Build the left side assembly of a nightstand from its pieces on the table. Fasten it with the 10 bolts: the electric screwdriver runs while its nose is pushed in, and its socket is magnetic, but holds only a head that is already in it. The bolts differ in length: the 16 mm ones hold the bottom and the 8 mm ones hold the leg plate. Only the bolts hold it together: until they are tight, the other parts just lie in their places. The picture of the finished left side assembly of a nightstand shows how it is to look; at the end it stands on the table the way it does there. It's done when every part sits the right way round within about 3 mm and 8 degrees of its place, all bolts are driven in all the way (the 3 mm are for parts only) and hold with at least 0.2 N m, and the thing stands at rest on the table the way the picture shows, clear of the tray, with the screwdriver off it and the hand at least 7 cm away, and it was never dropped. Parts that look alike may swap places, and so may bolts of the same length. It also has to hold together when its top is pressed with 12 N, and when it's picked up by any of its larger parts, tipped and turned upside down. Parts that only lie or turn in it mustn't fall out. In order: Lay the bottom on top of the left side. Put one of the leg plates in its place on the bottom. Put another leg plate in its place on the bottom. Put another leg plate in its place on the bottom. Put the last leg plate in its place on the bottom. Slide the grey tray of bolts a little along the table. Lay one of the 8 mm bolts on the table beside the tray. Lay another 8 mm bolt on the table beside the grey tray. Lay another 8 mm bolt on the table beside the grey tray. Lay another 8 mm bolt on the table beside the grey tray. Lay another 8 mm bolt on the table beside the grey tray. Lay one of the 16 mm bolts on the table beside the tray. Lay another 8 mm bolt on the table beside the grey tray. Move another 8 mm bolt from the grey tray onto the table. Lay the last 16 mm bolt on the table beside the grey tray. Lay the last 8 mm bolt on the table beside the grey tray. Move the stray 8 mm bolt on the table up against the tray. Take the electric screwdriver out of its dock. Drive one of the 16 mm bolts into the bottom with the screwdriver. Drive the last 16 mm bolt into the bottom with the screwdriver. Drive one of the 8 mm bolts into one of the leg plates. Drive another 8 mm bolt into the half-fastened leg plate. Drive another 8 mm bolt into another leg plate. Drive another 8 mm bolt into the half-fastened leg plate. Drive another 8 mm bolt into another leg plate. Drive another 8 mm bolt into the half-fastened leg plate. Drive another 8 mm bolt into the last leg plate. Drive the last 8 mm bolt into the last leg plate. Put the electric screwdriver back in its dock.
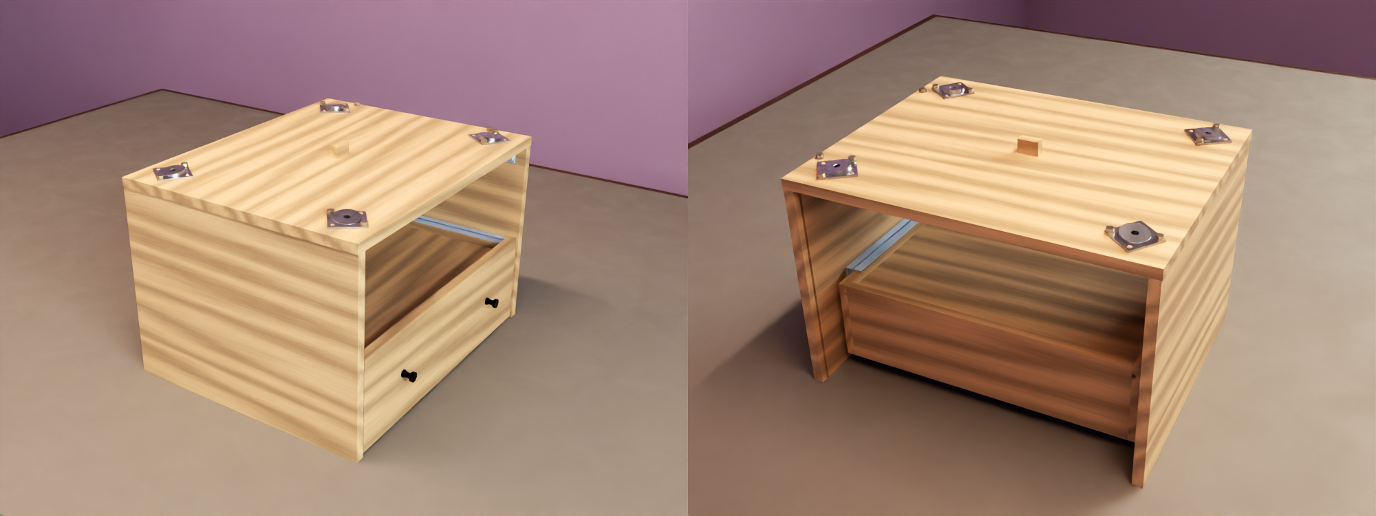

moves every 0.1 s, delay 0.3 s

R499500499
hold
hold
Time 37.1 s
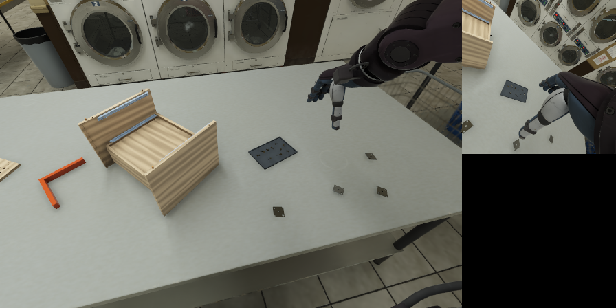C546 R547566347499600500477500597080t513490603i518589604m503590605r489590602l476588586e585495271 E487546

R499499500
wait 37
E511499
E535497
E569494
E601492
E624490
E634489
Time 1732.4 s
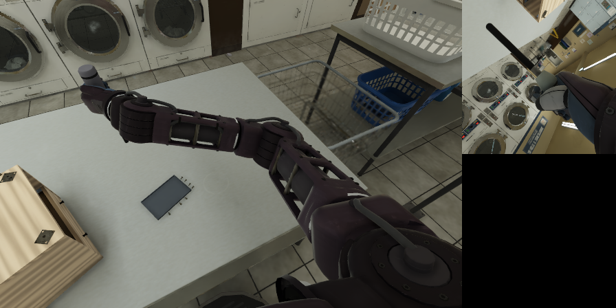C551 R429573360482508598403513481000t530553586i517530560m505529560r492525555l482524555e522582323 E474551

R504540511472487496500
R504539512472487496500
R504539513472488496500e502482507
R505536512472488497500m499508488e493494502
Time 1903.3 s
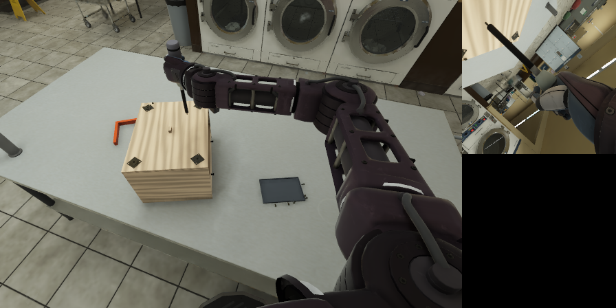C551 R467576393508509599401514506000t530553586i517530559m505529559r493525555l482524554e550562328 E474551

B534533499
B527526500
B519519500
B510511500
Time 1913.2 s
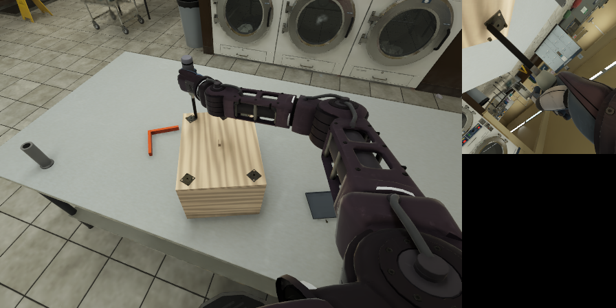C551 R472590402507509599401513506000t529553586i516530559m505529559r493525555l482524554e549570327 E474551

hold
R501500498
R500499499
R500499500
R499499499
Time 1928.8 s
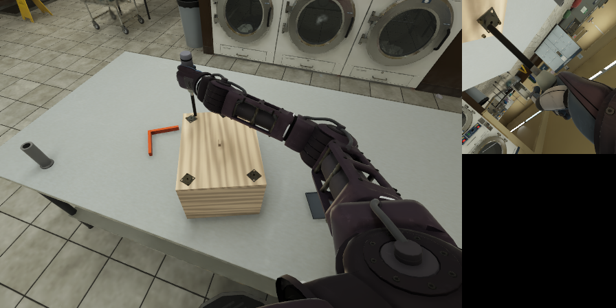C551 R472585401507508599401513506000t530553586i517530559m505529559r492525555l482525554e548582322 E474551

hold
hold
Ri500509487
hold
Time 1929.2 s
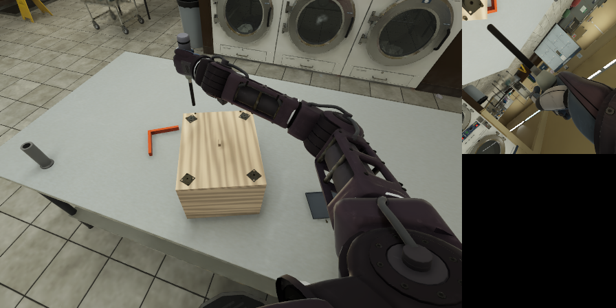C551 R472575401507508599401513506000t530553586i517530559m505529559r492525555l482525554e549576325 E474551

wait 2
Ri501509487m499509490l499509486 B495495500
B487488500
B478479500
B470471500
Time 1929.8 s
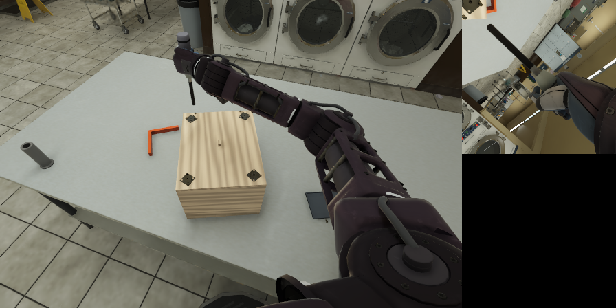C551 R472574401507508599401513506000t529553586i516530559m505529559r492525555l482525554e549576325 E474551

B464465500
Rm500509491 B459460500
Rl500509486 B456457500
R499499499 B455456500
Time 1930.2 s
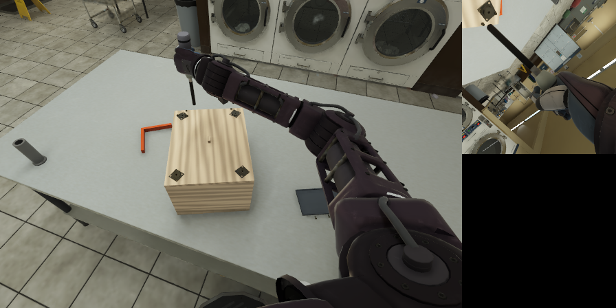C551 R473574400507508599401513506000t529553586i516530559m504529559r492525555l482524554e551576324 E474551

B456457500
Rr499510490 B459460500
B463464500
B469471500
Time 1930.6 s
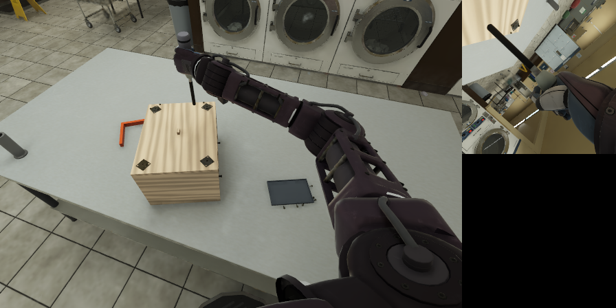C551 R472574401507508599401513506000t529553586i516530559m504529559r492525555l482524554e549576325 E474551

B476478500
Ri502509487 B485486500
hold
hold
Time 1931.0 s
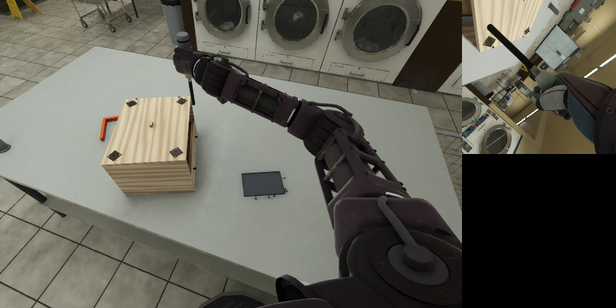C551 R472574401507508599401513506000t529553586i516530559m504529559r492525555l482524554e548576325 E474551

hold
hold
hold
Rl501509485
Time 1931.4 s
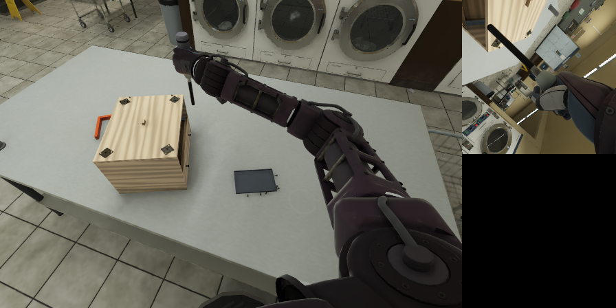C551 R471574401507508599401513506000t530553586i517530559m504529559r492525555l482524554e548576325 E474551

hold
Ri501509488
hold
Rm500509491
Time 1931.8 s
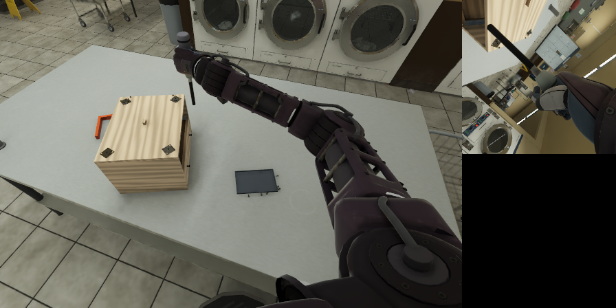C551 R472574401507508599401513506000t530553586i517530559m504529559r492525555l482524554e549576325 E474551

hold
hold
R499500498l500509486
R499505498
R499513498e500515500
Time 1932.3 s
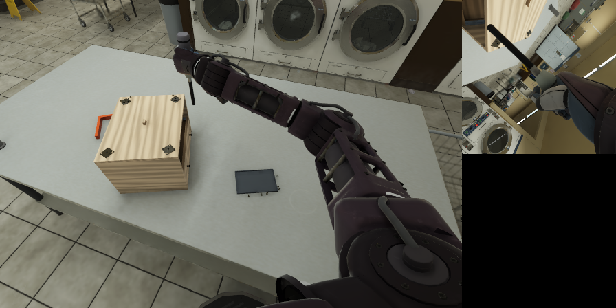C551 R472574401507508599401513506000t530553586i517530559m505529559r493525555l482525554e549576325 E474551

R500521498e501524501
R500527499e501529502
R500527499e501530502
R499528498i500509487e501530503
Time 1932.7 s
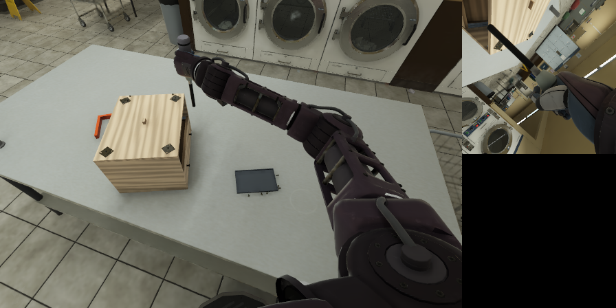C551 R472576401507509599401513506000t530553586i517530559m505529559r493525555l482525554e549576324 E474551

R499525498e502528504
R499520498e502523504
R500512498l499509486e502515505
Ri501509487r499510491
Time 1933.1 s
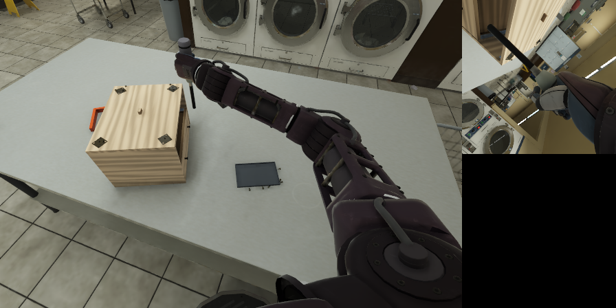C551 R472578401507508599401513506000t530553586i516530559m505529559r493525555l482525554e549578324 E474551

hold
R499498498
Rr499510490
hold
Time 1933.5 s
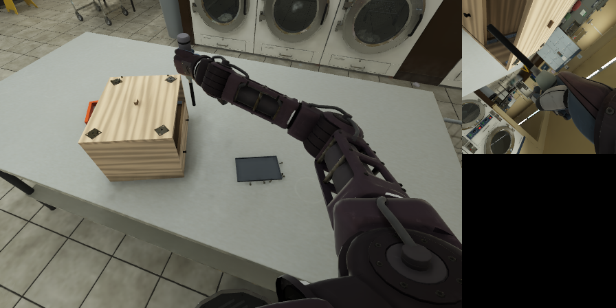C551 R472575401507508599401513506000t529553586i516530559m505529559r493526555l482524554e549577324 E474551

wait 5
Rl500509485
hold
hold
hold
Ri502509487
hold
hold
Ri501509487
hold
hold
Rl501509485
hold
hold
Rr499510489
hold
hold
hold
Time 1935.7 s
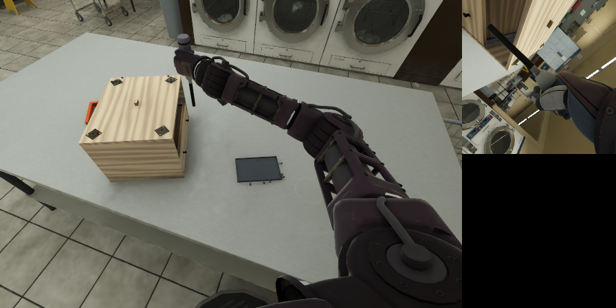C551 R472576401507508599401513506000t530553586i517530559m505529559r493525555l482525554e549577324 E474551

Rl500509486
hold
hold
hold
Rr498510490
hold
Rl499509486
hold
hold
Rr499510490
Rm499509490
hold
hold
Ri500509487
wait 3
Rm500509490l500509485
R502513499497501501500
R505532500493502502500i501509486
R506545502491503502500
R507548503491503502500m500509491
R507547501490503502500
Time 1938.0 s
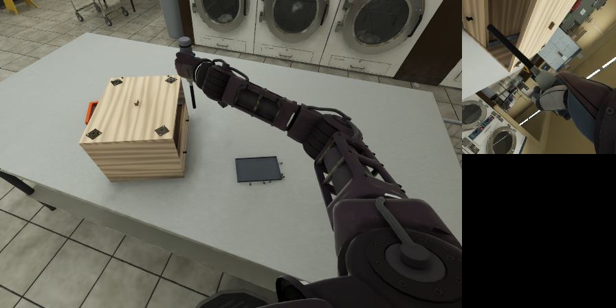C551 R473580401508511599401512506000t529553586i516530559m504529559r492525555l482524554e549578324 E474551

R509543499489503503500
R514535498483500504500
R521526497476496505500i502509487l501509485
R526518497473495505500
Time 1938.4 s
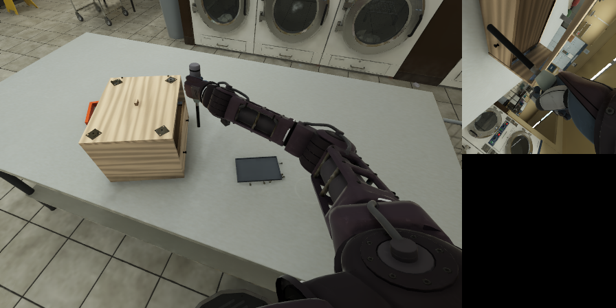C551 R476601402511525596401510509000t529553586i516530559m505529559r492525555l482524554e548585321 E474551

R528514498473495505500r499510490
R529512498473495505500e514474506
R530511499473495506500i501509487e506491501
R529512498472494507500l500509486
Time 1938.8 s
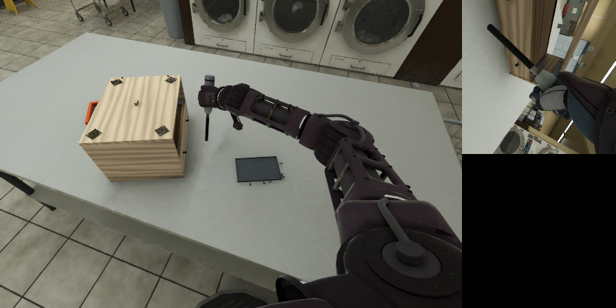C551 R484613401505555583400506502000t530553586i517530559m505529559r492525555l482524554e554580322 E474551

R528513497471493507500
R526513495471496506500
R523513492476506504500
R521514489482517500500
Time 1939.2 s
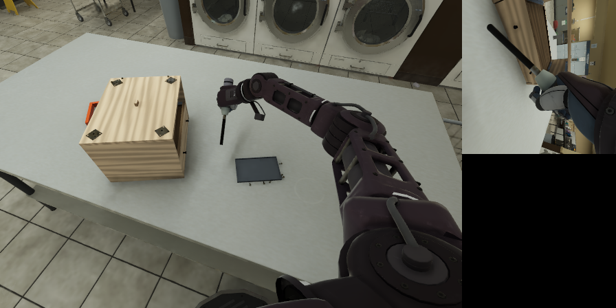C551 R497621400494583556400497494000t530553586i517530559m505529559r492525555l482525554e557574323 E474551

R521516486485524496500
R520515485487527494500
R518515485488528494500
R517515484487528495500
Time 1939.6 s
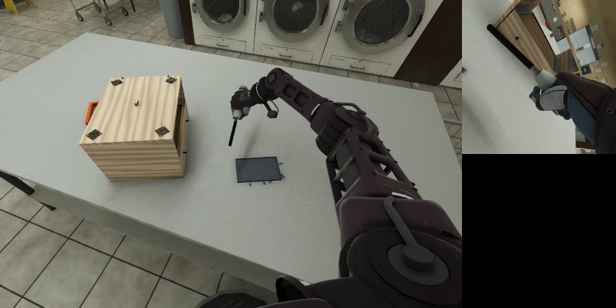C551 R507628396496596528401492510000t530553586i517530559m505529559r492525555l482525554e555575324 E474551

R517514483487528495500
R518511482488528494500
R522505479488528493500
R525500476489528491500
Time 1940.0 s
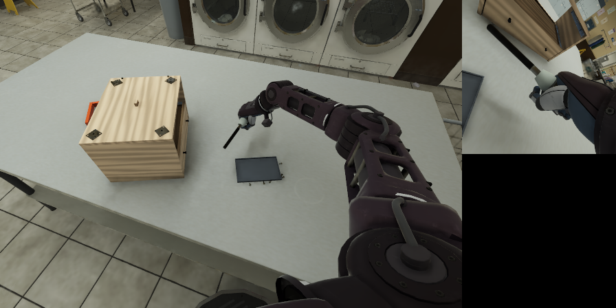C551 R515635389511599508413506548000t530553586i517530559m505529559r492525555l482525554e563574321 E474551

R528494472490528489500l499509486
R530491469490527487500
R532488468490526487500e517485494
R533488468489527487500
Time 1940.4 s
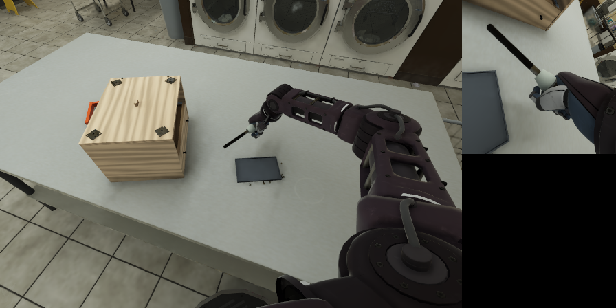C551 R525637380521597485441525577000t530553586i517530559m505529559r492525555l482525554e569571319 E474551

R533487468489527487500i500509487e513484495
R530488470490524488500e511483497
R518491482494515492500l500509486
hold
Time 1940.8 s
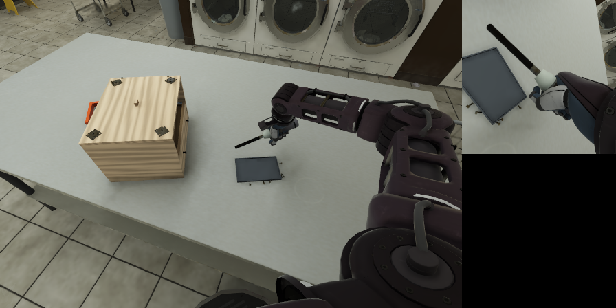C551 R539633366528588463480543588000t530553586i517530559m505529559r492525555l482524554e576566316 E474551

R499498498i501509487
hold
hold
hold
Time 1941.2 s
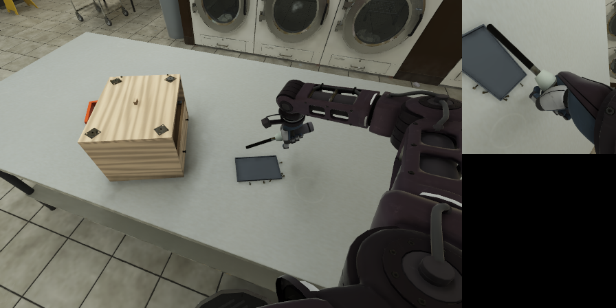C551 R546629360528583452500550586000t529553586i516530559m505529559r492525555l482524553e579560315 E474551

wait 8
Rm500510492l501509486
hold
hold
hold
Ri502509487m500509491
hold
hold
Rr499510491
Rl500509487
hold
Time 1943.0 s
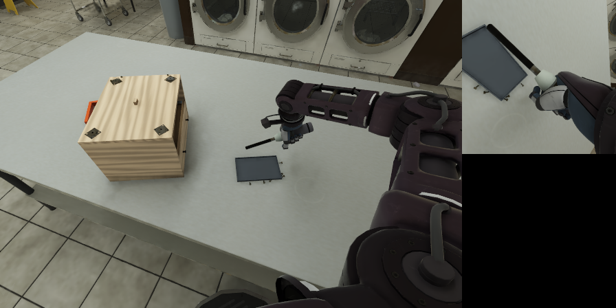C551 R546629360528583451500551586000t530553586i517530559m505529559r493525555l482525554e579560315 E474551

hold
Ri501509487
Rr499510490
Rm499509491
Rl499509486
hold
hold
hold
Ri500509487
hold
Rm500509491
hold
hold
Rl500509486
hold
Ri501509488
hold
hold
Ri501509487
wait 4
Rr499510489
hold
hold
hold
R508501500502500501500l500509485
R527508502505499501500r498510490e514493490
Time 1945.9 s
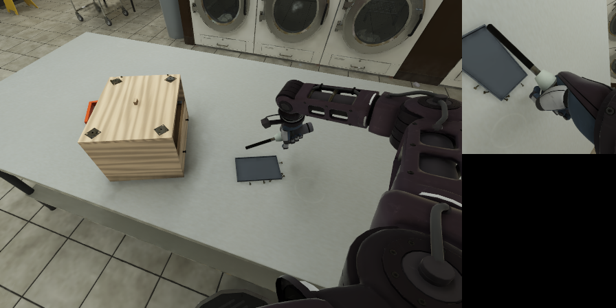C551 R546629360528583451500551586000t529553586i516530559m504529559r493525555l482525554e579560315 E474551

R542514502506499501500
R547516501507499501500i502509487
R548517500507498501500
R548517500508498501500
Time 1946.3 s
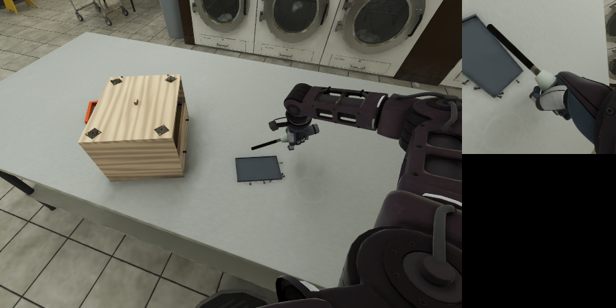C551 R553632361528585455499547588000t529553586i516530559m505529559r492525555l482524554e582560313 E474551

R545516499507498500500i501509487r499510490
R535516500506499500500
R522515500505499500500
R506514500
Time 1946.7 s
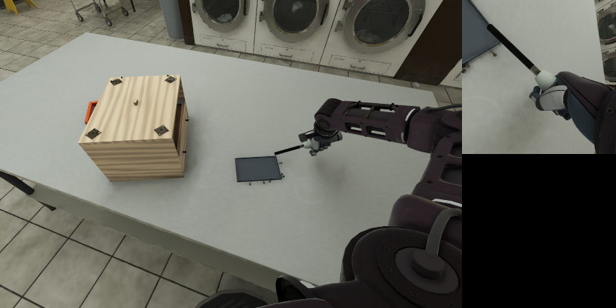C551 R573640362528589464496539592000t530553586i517530559m505529559r492525555l482524554e590559306 E474551

R498510500
hold
R498500499
hold
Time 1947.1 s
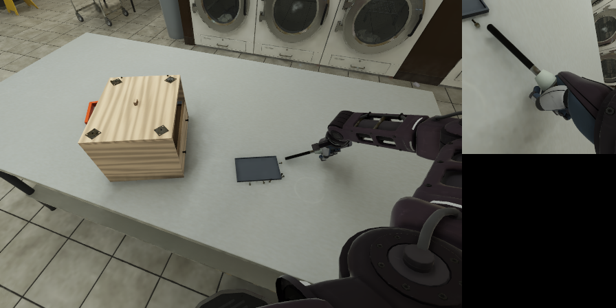C551 R580647362528590468495535594000t530553586i517530559m505529559r492525555l482524554e592560303 E474551

hold
hold
hold
hold
hold
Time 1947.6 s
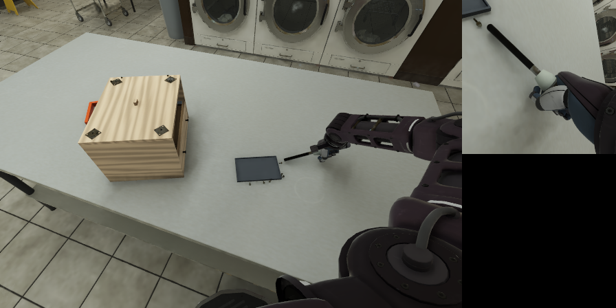C551 R580648362529591468495534594000t530553586i517530559m505529559r492525555l482524554e591560304 E474551

Rm500509490
hold
hold
Ri500509487r500510490
Rm500509491
hold
Rr499510490
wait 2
Rl501509486
hold
Ri501509487
Rl500509486
R499498498499501500500r498510490
R499497494495503500500
R499497491493505500500
R499497490492506500500
R498499491493505500500
R498501495496503500500
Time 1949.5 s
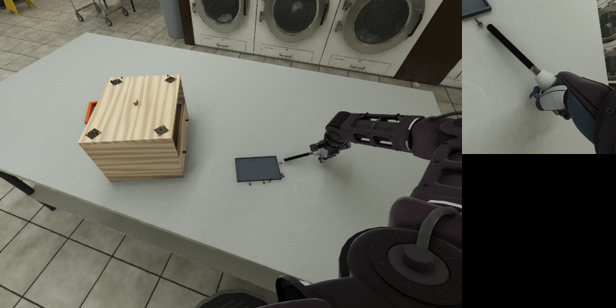C551 R580648361527589463497539592000t529553586i516530559m505529559r492525555l482525554e591560304 E474551

R498502498498501500500
hold
Ri501509486
hold
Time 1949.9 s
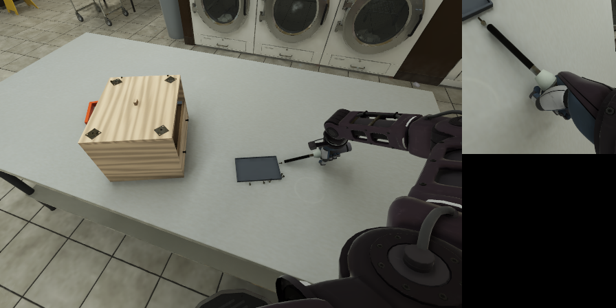C551 R580648358525586455503546589000t529553586i516530559m505529559r492525555l482525554e590561305 E474551

hold
R499499499l499509486
Rm499510492r499510491
hold
R499500499
R499501499
R499501500
R499498499m500509491
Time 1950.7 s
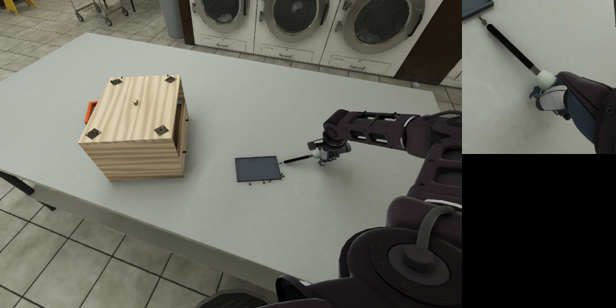C551 R579648357525585454503547588000t529553586i516530559m504529559r492525555l482524554e590561305 E474551

R499498499l500509486
hold
Rr500510490
hold
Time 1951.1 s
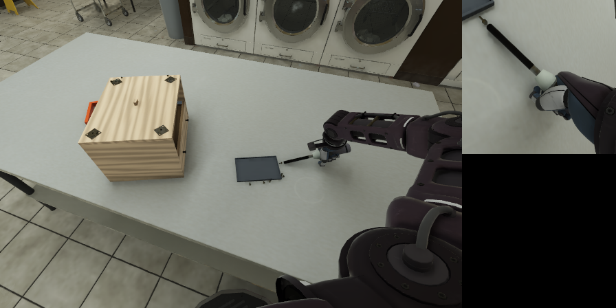C551 R579649357525585454503547588000t529553586i516530559m504529559r492526555l482524554e589561305 E474551

hold
hold
Ri502509487r499510490
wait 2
Ri501509487
Rm500509491
hold
Rr498510490
R498498500
R496498500
hold
R496499499
hold
R497499499
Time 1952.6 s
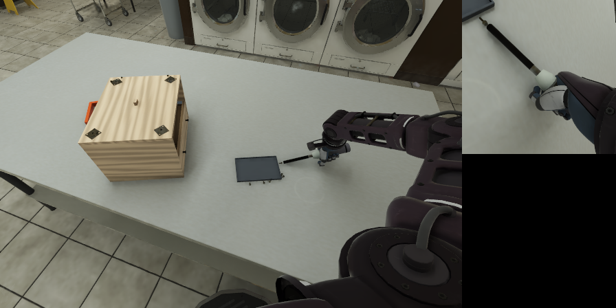C551 R579649358525585454503547588000t530553586i517530559m505529559r492525555l482524554e589561306 E474551

R497498500r499510490
R497498500l501509486
R497499500
R497499499
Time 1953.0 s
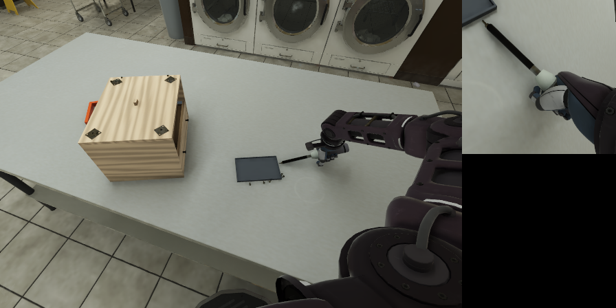C551 R578649357525585454503547588000t530553586i517530559m505529559r492525555l482524554e589562306 E474551

Rl500509486
Ri500509487
hold
hold
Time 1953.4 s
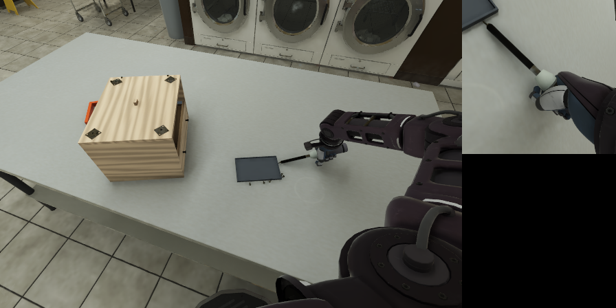C551 R577649358525585454503547588000t530553586i517530559m505529559r492525555l482525554e589562306 E474551

Ri501509487
hold
hold
hold
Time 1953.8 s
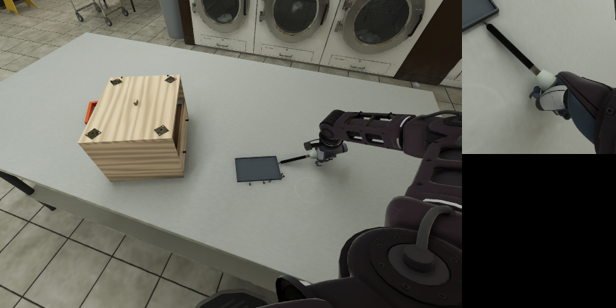C551 R577649358525585454503547588000t529553586i516530559m505529559r492525555l482525554e589562306 E474551

hold
R498499500
hold
Rl499509486
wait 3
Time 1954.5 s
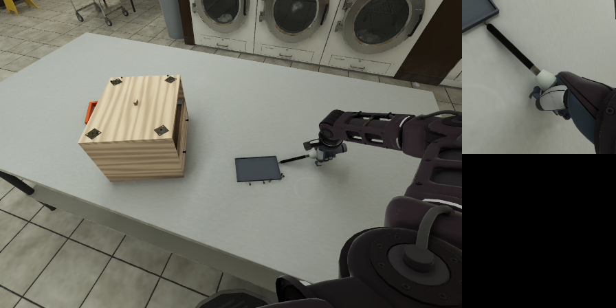C551 R577649358525585454503547588000t529553586i516530559m505529559r492525555l482525554e589562306 E474551

hold
Rr500510490
Rl500509486
R498498499
hold
Rr499510490
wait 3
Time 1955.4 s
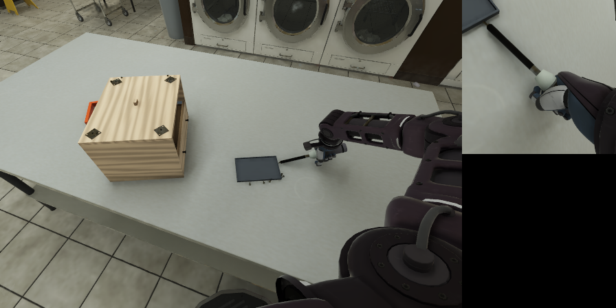C551 R576649358525585454503547588000t529553586i516530559m505529559r493525555l482524554e589562306 E474551

hold
Rr498510490
hold
hold
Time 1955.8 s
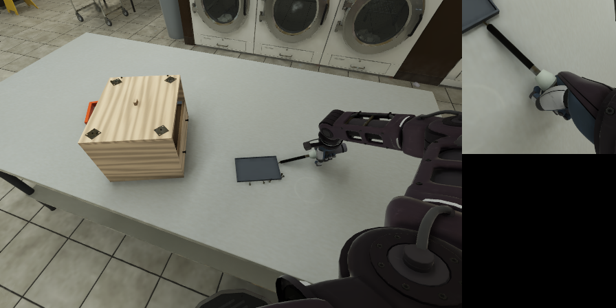C551 R576649358525585454503547588000t529553586i516530559m505529559r493525555l482524554e589562306 E474551

hold
R498499499499500500500
R497498497496501500500
R497497496492503500500
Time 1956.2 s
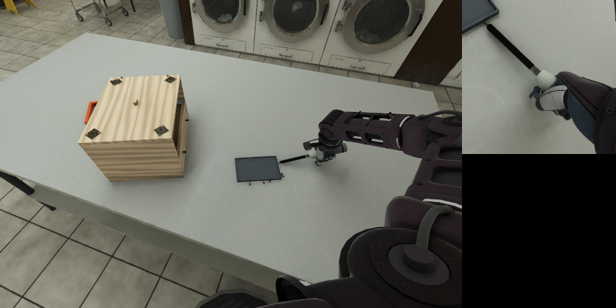C551 R576649358525585454503547588000t529553586i516530559m505529559r492525555l482524554e589562306 E474551

R497496496490503499500
R497496497489503499500
R498496497489504500500i502509488
R498497497490504500500r499510490
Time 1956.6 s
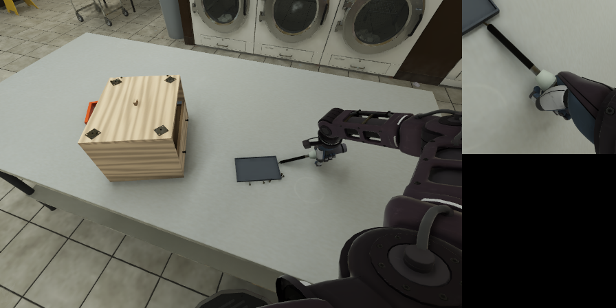C551 R576648357523583449505552585000t529553586i516530559m505529559r492525555l482524554e587562307 E474551

R498497497490504500500
R497497497491503499500
R498497498494502499500
Ri501509487
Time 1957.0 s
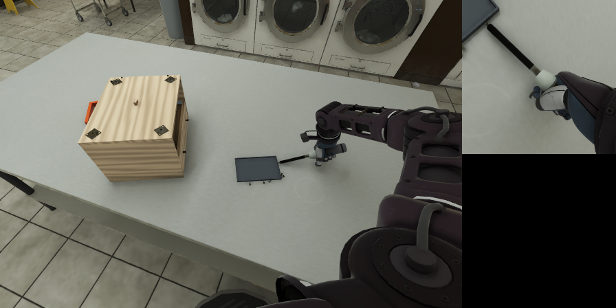C551 R575647355520574435510564576000t530553586i517530559m505529559r492525555l482524554e583564311 E474551

R499498499
R499497499
Rr500510490
R499498498m499509491l501509486
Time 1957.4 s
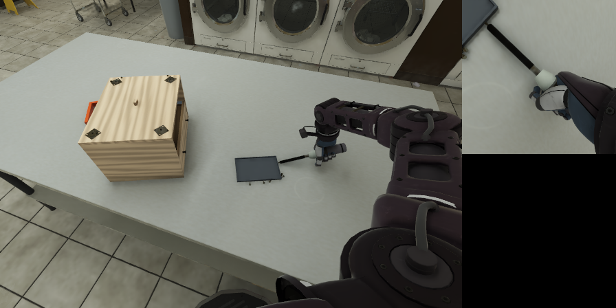C551 R575646354518567428513571570000t530553586i517530559m505529559r492525555l482524554e580566313 E474551

R500498498
R502499499
R505498500
R507497500i500509487l500509486
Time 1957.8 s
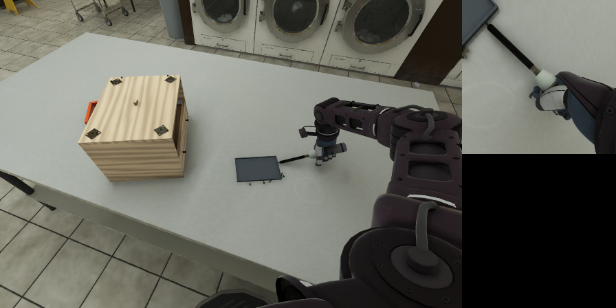C551 R575646354518567428513571569000t530553586i517530559m505529559r493525555l482525554e580566313 E474551

Rr499510490
Rm500509491
hold
R499498499501500500500i501509487r498510490
